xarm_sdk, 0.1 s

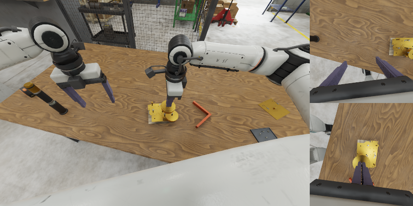R 416 -141 165, 4 -1 -100, 98 -21 4, 3. L 459 167 209, 0 0 -100, 0 -100 0, 110. Base. Head -12 54. Camera 142 -15 572, 58 -12 -81, -21 -98 0
right.set_servo_cartesian([415.9, -140.7, 165.5, 177.9, -0.1, 77.9])
right.set_gripper_position(23)
left.set_servo_cartesian([459.1, 166.8, 208.5, -180.0, -0.1, 0.0])
left.set_gripper_position(733)
base.move(0.0, 0.0, 0.0)
head.move(-11.9, 53.9)

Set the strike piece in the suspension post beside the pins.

right.set_servo_cartesian([413.7, -102.5, 141.4, 177.3, -0.6, 80.4])
right.set_gripper_position(0)
left.set_servo_cartesian([459.1, 166.7, 209.0, -180.0, -0.1, 0.0])
